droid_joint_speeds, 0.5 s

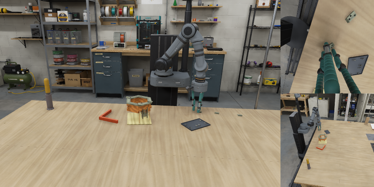R joints 3 -68 29 136 -4 17 -99, 326 233 18, 0 0 -100, 36 93 0, 32. Torso joints 680. Base. Camera 1678 -31 595, -94 -9 -33, -10 100 0

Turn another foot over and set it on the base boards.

[0.00, -0.01, 0.03, 0.00, 0.01, -0.04, 0.01, 0.75, 0.000, 0.000, 0.000, 0.000]
